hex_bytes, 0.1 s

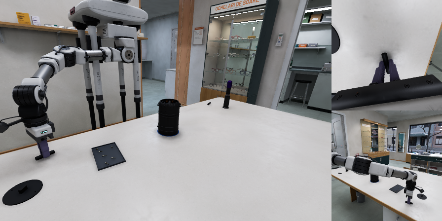R -446 361 496, 1 100 0, -82 1 57, 13. Base. Camera 377, 1 34 94, 100 -3 0

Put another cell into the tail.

7F47F879A8007FB7E0E77800800800
